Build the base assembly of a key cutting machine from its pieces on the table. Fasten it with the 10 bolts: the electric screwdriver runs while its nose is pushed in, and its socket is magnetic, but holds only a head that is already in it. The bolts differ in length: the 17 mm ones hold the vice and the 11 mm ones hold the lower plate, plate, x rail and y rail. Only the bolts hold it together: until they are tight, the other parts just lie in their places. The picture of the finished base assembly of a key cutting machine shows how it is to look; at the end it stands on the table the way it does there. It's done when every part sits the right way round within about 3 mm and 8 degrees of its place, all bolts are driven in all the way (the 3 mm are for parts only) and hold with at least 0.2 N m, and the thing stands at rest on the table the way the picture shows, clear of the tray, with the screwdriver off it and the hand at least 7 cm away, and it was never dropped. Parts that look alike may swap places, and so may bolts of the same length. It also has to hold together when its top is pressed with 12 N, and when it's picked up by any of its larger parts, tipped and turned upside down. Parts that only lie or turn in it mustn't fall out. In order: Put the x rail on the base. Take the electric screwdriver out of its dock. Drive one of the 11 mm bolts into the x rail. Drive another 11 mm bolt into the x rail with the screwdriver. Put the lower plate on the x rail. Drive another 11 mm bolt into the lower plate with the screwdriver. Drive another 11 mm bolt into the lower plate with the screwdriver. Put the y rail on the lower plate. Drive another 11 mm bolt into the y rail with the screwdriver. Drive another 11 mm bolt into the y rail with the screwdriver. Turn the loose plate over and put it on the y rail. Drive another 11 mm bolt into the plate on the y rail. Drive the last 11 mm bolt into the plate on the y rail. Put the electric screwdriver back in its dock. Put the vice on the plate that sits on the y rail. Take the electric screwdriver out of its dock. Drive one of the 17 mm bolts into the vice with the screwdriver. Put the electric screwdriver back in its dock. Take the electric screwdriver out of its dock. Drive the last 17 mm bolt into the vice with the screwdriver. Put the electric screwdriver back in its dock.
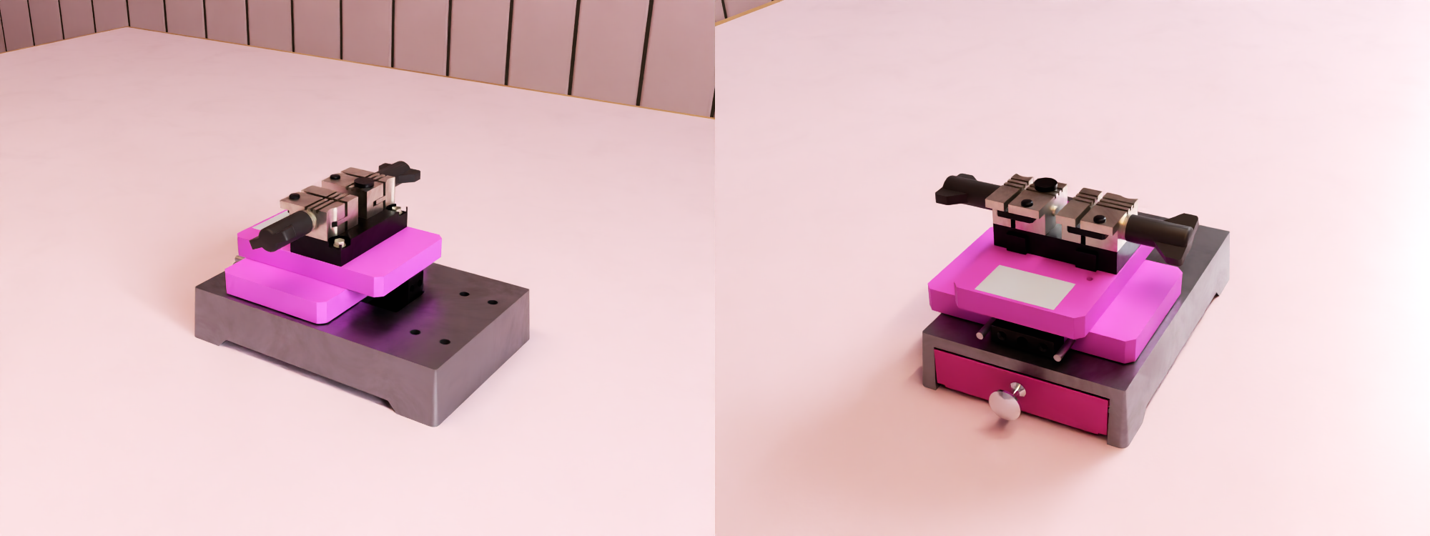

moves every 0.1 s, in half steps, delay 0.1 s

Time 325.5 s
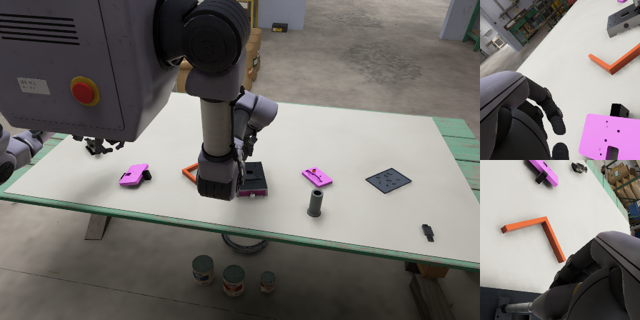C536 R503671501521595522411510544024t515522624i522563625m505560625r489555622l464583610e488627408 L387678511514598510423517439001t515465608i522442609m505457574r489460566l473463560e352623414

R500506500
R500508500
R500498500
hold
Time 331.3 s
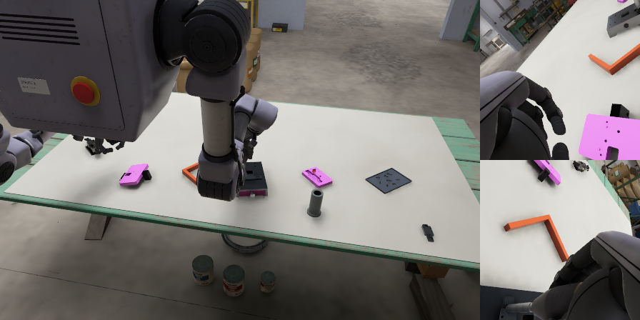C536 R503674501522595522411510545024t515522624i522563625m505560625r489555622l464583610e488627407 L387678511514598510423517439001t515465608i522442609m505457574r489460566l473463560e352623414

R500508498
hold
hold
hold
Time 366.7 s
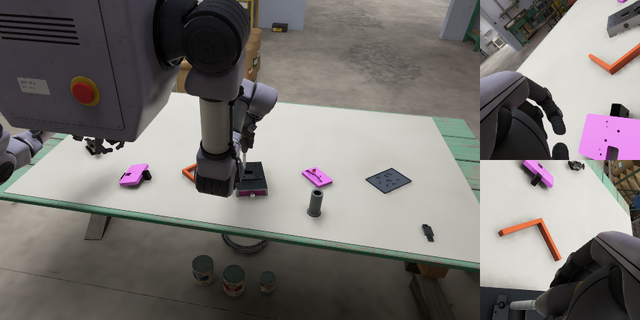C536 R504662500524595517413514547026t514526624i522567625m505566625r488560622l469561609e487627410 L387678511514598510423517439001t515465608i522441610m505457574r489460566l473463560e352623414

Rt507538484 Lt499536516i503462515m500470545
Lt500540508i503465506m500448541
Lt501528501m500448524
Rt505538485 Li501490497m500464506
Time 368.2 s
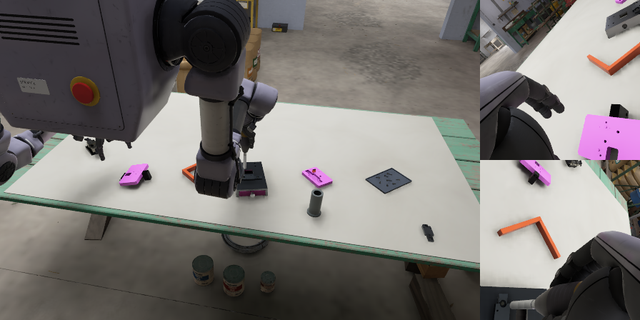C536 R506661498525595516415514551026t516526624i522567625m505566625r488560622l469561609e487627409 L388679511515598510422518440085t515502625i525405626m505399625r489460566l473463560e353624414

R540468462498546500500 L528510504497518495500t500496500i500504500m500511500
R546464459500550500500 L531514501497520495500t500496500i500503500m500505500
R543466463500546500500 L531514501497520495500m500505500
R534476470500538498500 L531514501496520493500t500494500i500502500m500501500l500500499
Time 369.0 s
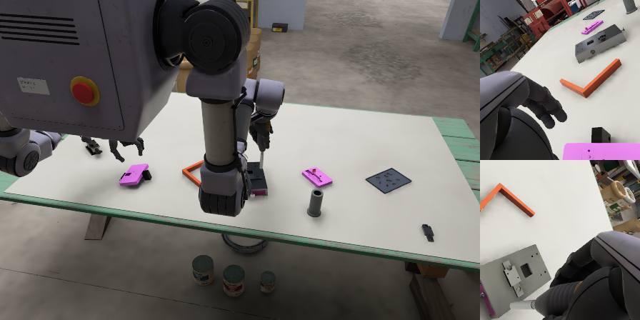C536 R519651485529596500454514588026t515526624i522567625m505566625r488560622l469561609e491628395 L401684511525597499410523463052t515484624i524418625m505416625r489460565l473463558e361625427

L515508503499510496500
L509504502500506498500
hold
L502500500
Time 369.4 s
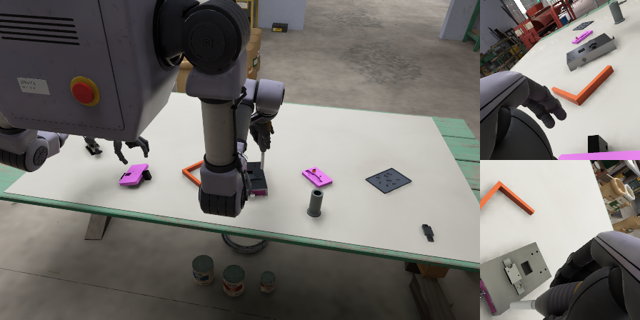C536 R519651484530595500454514588026t515526624i522567625m505566625r488560622l469561609e491628395 L404686511527596497408525470062t515491624i524415626m505415625r489460566l473463560e364625431

hold
Rt506537485
hold
hold
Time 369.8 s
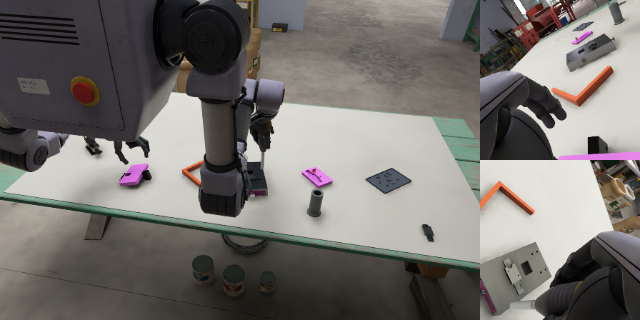C536 R519651484530596500454515588026t515526624i522567625m505566625r488560622l469561609e491628395 L405686511528596497408525470062t515492624i524415626m505415625r489460566l473463560e364625431

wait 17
Rt505537485
hold
L500502502
L500508500
L498516500
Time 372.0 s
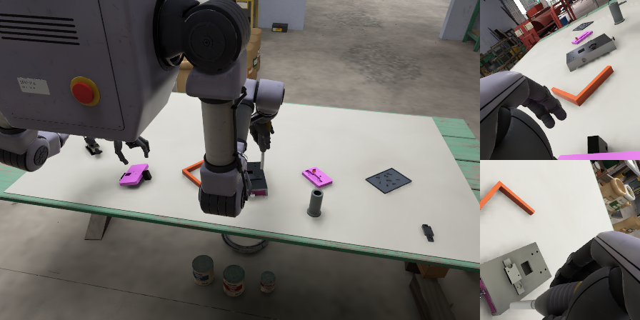C536 R519651484530596500454515588026t515526624i522567625m505566625r488560622l469561609e491628395 L405686512528596497408525470062t515492624i524415626m505415625r489460566l473463560e364625431

L496528501
L495536503500502498500
L497542503
L499540502
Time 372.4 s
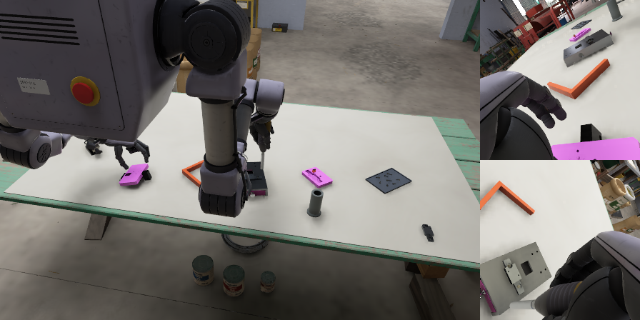C536 R519651484530595500454515588026t515526624i522567625m505566625r488560622l469561609e491628395 L404693512528596496408526470062t515492624i524415626m505415625r489460566l473463560e365625434

L502538500
L504530501500500500500
L504522501
L502514500
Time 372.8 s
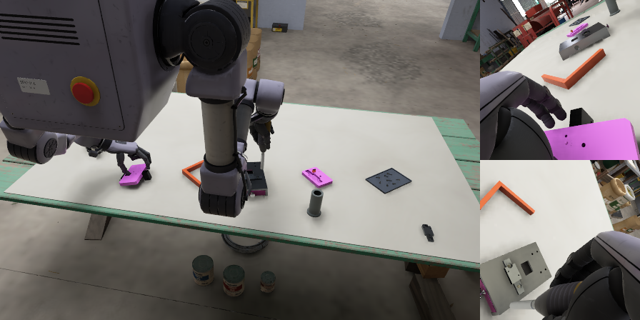C536 R519651484530595500454515588026t515526624i522567625m505566625r488560622l469561609e491628395 L404700512529596496408526470062t515492624i524415626m505415625r489460566l473463560e367624438

L502510500
Rt504537485
L502502501
Lt500498500m500501500
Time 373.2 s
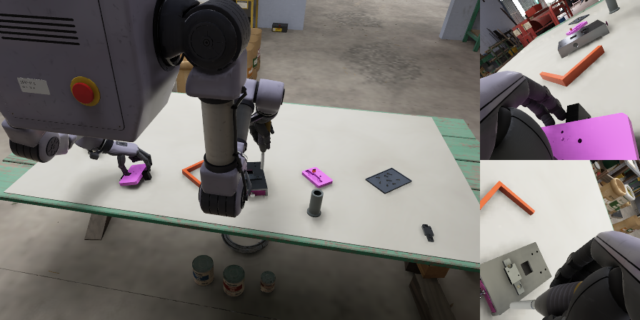C536 R519651484530595500454515588026t515526624i522567625m505566625r488560622l469561609e491628395 L405702512529596496408526470062t515492624i524415626m505415625r489460566l473463560e368624439

Lt500494500i500504500m500505500
Rt505537485
Lt500495500i500504500m500505500
Lt500501500i500505500m500499500
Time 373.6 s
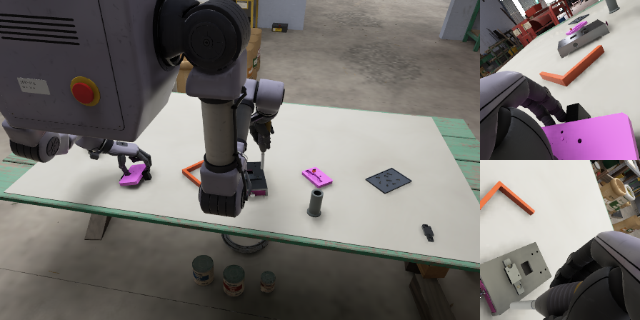C536 R519651484530596500454515588026t514526624i522567625m505566625r488560622l469561609e491628395 L405702512529596496408526470056t515488624i524418626m505417626r489460566l473463560e368624439

L500500500i500505500
Li500505500
Rt506537485 Li499506500m500501500
Li499506500m500501500
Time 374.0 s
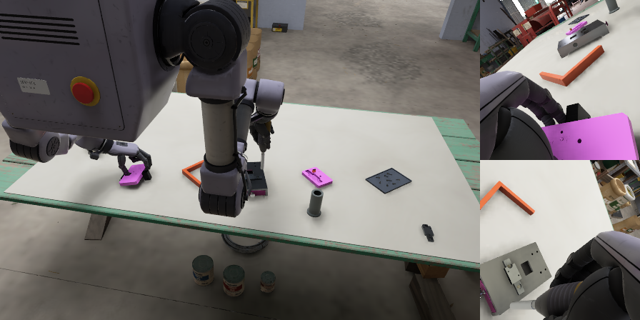C536 R519651484530596500454515588026t514526624i522567625m505566625r488560622l469561609e491628395 L405702512529596496408526470055t515489624i523424626m505416626r489460566l473463560e368624439

Lt500499500i499506500
Lt500488499i500506499m500506499r500500499l500500499
Lt502471495i499513496m500514497r500500497l500500498
Lt503457488i498521493m500520494l500500497
Li498522493m500520494r500500497
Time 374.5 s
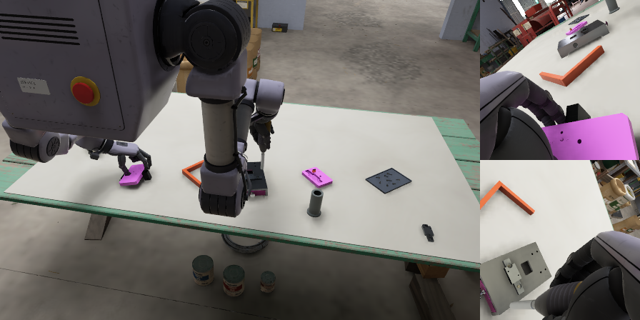C536 R519651484530595500454515588026t515526624i522567625m505566625r488560622l469561609e491628395 L405702512529596496408526470049t514487624i523427626m505418625r489460565l473463559e368624439

Lt505457487i498524493m500522494r500500497l500500498
Ll500500498
L499496502t506458486r500500497l500500498
L499492502r500499497l500500498
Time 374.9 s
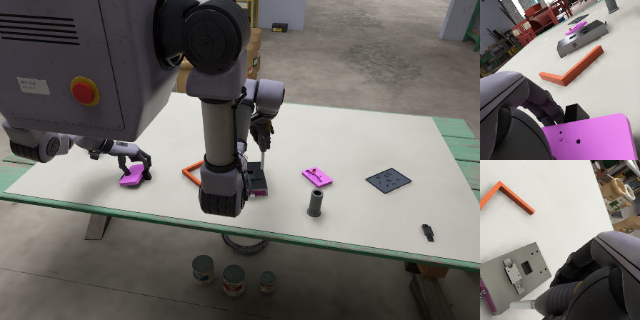C536 R519651484530595500454515588026t515526624i522567625m505566625r488560622l469561609e491628395 L405702512529596496408526470046t513486624i523429625m505420625r489460561l473462556e368624439

L498482500500500502500t507457486l500499498
L500468500501500506500r500499498l500499498
Rt505537485 L502442501501500514500r500499498l500499498
L504426501503500522500m500519494l500499498
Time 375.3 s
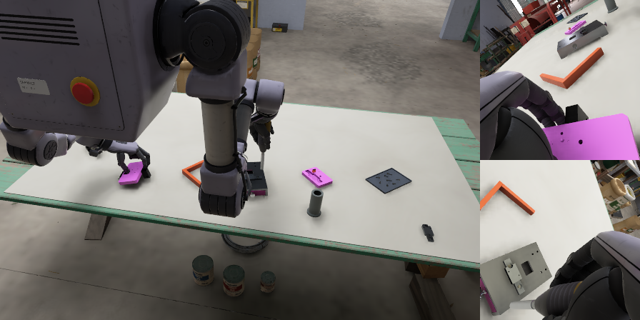C536 R519651484530596500454515588026t515526624i522567625m505566625r488560622l469561609e491628395 L404698511525597496407523471046t515486625i523429625m505421625r488459558l473462553e368625436

L504424501504498528500m500518495r500499499
L502428501505498530500r500499499l500499499
L503442503503500524500l500499499
L503460503502500516500
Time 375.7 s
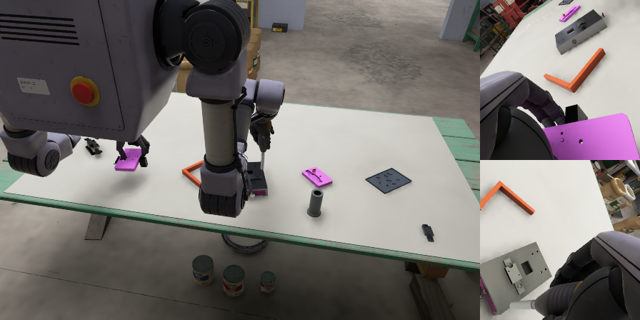C536 R519651484530595500454515588026t515526624i522567625m505566625r488560622l469561609e491628395 L404683511506600500405505470045t515486625i523429625m505422625r488457556l472461551e372627428

Rm500487494 L503478503500500508500
hold
L500494502
hold
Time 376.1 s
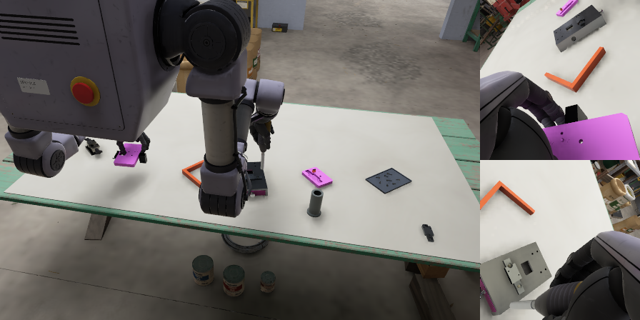C536 R519651484530595500454515588026t515526624i522567625m505566625r488560622l469561609e491628395 L405680511501600500405500470045t515486625i523429625m505422625r488457556l472460551e376627427

hold
hold
L499496502
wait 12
Lt504457485
hold
Rt504537485
hold
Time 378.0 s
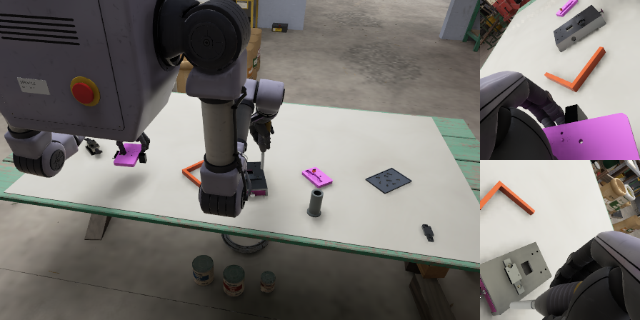C536 R519651484530595500454515588026t515526624i522567625m505566625r488560622l469561609e491628395 L404680511501600500404501470045t515485624i523429625m505421625r488457556l472460551e375627428

hold
Rt505537485
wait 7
Rt506537485
hold
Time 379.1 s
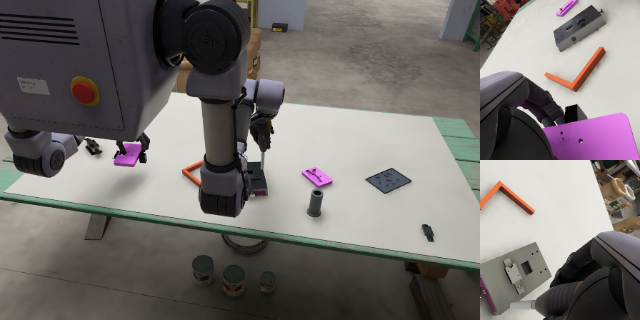C536 R519651484530595500454515588026t514526624i522567625m505566625r488560622l469561609e491628395 L404680511501600500404501470045t515485624i523429625m505421625r488457556l472460551e375627428

hold
Rm500488495
hold
hold
hold
hold
hold
hold
Rt505537485
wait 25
Rt504537485
hold
hold
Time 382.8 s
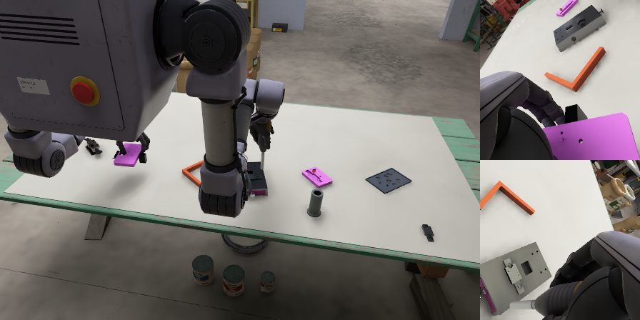C536 R519651484530595500454515588026t515526624i522567625m505566625r488560622l469561609e491628395 L404680511501600500404501470045t515485624i523429625m505421625r488457556l472460551e375627428

Rt505537485
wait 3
B501499501
B503496507
Rt506537485 B508491516
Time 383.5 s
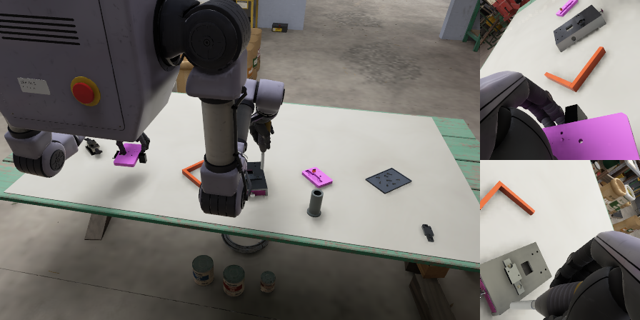C536 R519651485530596500454515588026t514526624i522567625m505566625r488560622l469561609e491628395 L404680511501600500405500470045t515485624i523429625m505421625r488457556l472460551e376627428

B513485525
B517480534
B522474543
L500494502499500502500 B526470551
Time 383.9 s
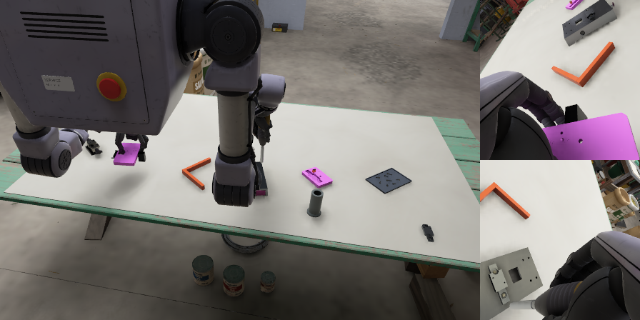C536 R519651496530595502447515583026t515526624i522567625m505566625r488560622l469561609e498628403 L403680513501600500408501462045t515485624i523429625m505421625r488457556l472460551e380627427

L503494503 B530467557
R501496504 B533463564
B536460570
B538458574
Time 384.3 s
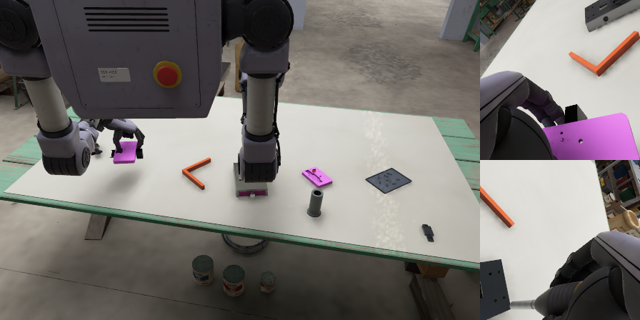C536 R517651521529595508433515572026t515526624i522567625m505566625r488560622l469561609e511628425 L399679517500600500416500446045t515485624i523429625m505421625r488457556l472460551e392627428

Lt504457485 B541457577
B543455580
B543454580
Rt505537485 B544453583
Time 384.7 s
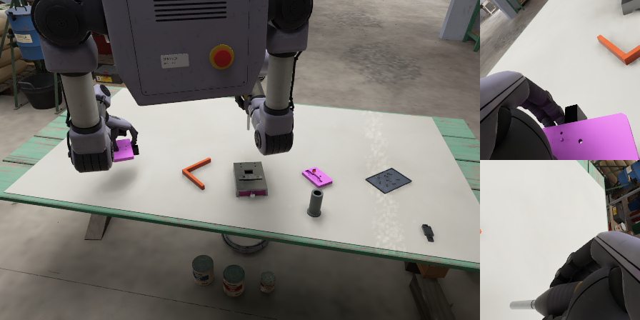C536 R507651552526595514418515555026t515526624i522567625m505566625r488560622l469561609e524628456 L393679520500600500431500428045t515485624i523429625m505421625r488457556l472460551e406627432

B542455581
B542455580
B539458575
L498496500 B537460570
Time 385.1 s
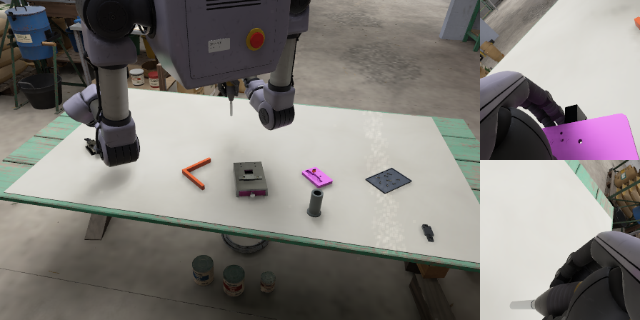C536 R488651581522595520407515533026t515526624i522567625m505566625r488560622l469561609e528628492 L386680522500600500451500413045t514485624i523429625m505421625r488457556l472460551e421627440

B534462565
B532464561
B528469554
B524473547
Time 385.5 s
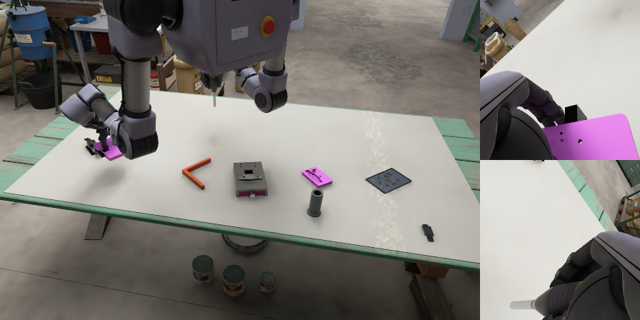C536 R470651600518595524402515514026t515526624i522567625m505566625r488560622l469561609e526628522 L381680523501600500468500405045t514485624i523429625m505421625r488457556l472460551e431627449

B519478539
B514483529
B510488520
B506494511
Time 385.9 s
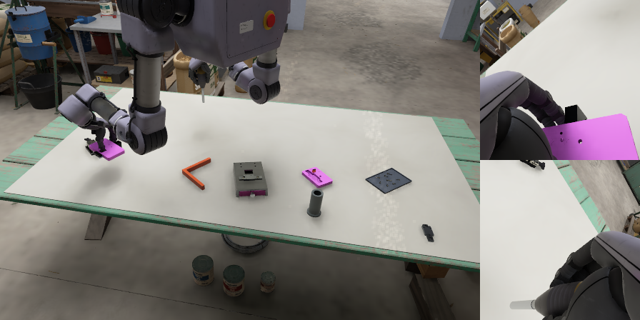C536 R458651609515595526401515504026t515526624i522567625m505566625r488560622l469561609e521628539 L377680522500600500478500402045t514485624i523429625m505421625r488457556l472460551e435627455

B501497505
B497494508
B495488517
B493480528
